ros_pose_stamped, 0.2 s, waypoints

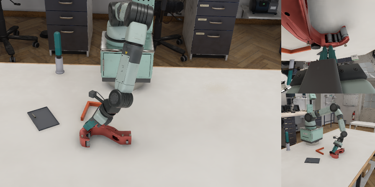R 458 -163 63, -19 -61 -77, 95 -30 0, 8. Camera 1730 -39 1091, -83 6 -56, 4 100 5
pose: {position: {x: 0.4584, y: -0.1635, z: 0.0629}, orientation: {x: 0.758, y: 0.557, z: -0.274, w: 0.199}}
gripper: {position: 0.0083}

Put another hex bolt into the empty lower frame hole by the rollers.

pose: {position: {x: 0.4584, y: -0.1634, z: 0.0630}, orientation: {x: 0.758, y: 0.557, z: -0.274, w: 0.199}}
gripper: {position: 0.0233}
